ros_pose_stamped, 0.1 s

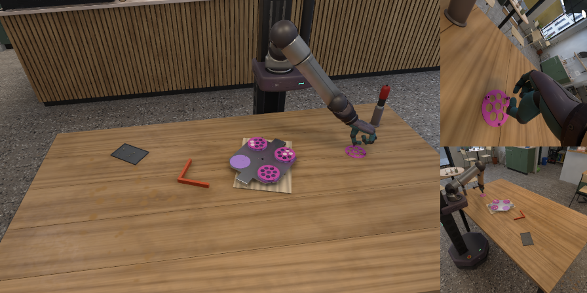R 497 268 40, 24 7 -97, 23 97 12, 3, tips 18 34 105, 18 60 106, 6 44 72, -10 40 64, -21 40 57. Base. Camera 1454 -401 877, -78 5 -62, 10 99 -4
pose: {position: {x: 0.4974, y: 0.2679, z: 0.0401}, orientation: {x: 0.120, y: 0.985, z: 0.047, w: 0.116}}
gripper: {position: 0.0030}
thumb: {thumb_x: 0.0178, thumb_y: 0.0341, thumb_z: 0.1046}
index: {index_x: 0.0184, index_y: 0.0603, index_z: 0.1064}
middle: {middle_x: 0.0064, middle_y: 0.0437, middle_z: 0.0717}
ring: {ring_x: -0.0096, ring_y: 0.0403, ring_z: 0.0637}
little: {little_x: -0.0211, little_y: 0.0395, little_z: 0.0574}
base: {forward: 0.0000, left: 0.0000, turn_left: 0.000}

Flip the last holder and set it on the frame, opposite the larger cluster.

pose: {position: {x: 0.4811, y: 0.2600, z: 0.0516}, orientation: {x: 0.124, y: 0.972, z: 0.022, w: 0.200}}
gripper: {position: 0.0066}
thumb: {thumb_x: 0.0178, thumb_y: 0.0313, thumb_z: 0.1058}
index: {index_x: 0.0179, index_y: 0.0629, index_z: 0.1078}
middle: {middle_x: 0.0063, middle_y: 0.0437, middle_z: 0.0737}
ring: {ring_x: -0.0096, ring_y: 0.0403, ring_z: 0.0658}
little: {little_x: -0.0211, little_y: 0.0395, little_z: 0.0595}
base: {forward: 0.0000, left: 0.0001, turn_left: 0.000}
